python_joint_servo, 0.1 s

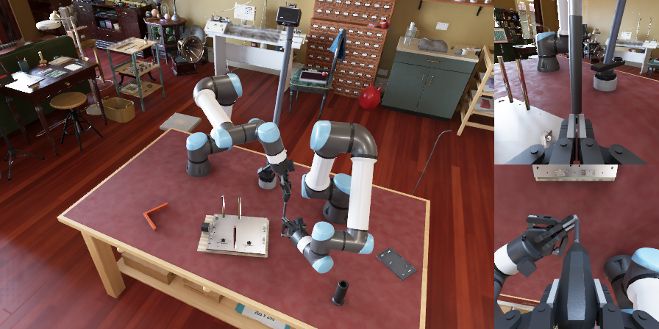R joints 48 18 75 103 73 -60, 344 211 335, -11 32 -94, -94 -34 -1, 32. L joints -16 21 116 56 57 5, 358 231 140, -64 -76 -13, -77 64 -1, 2. Camera 1371 488 1252, -72 -33 -61, -42 91 2
right.servo_j([0.846, 0.315, 1.315, 1.804, 1.269, -1.043])
right.gripper.move(0.032)
left.servo_j([-0.284, 0.369, 2.030, 0.969, 0.986, 0.079])
left.gripper.move(0.002)

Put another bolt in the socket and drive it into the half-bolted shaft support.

right.servo_j([0.846, 0.315, 1.317, 1.805, 1.269, -1.043])
right.gripper.move(0.022)
left.servo_j([-0.284, 0.360, 2.025, 0.951, 0.986, 0.079])
left.gripper.move(0.000)
